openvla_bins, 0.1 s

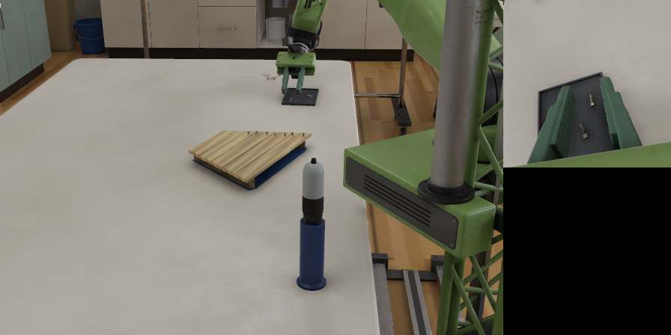R 111 -215 2002, -18 81 -57, -97 -6 22, 30. Base. Camera 1381, -2 -92 -39

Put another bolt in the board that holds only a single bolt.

128 129 128 128 126 128 75 128 128 128
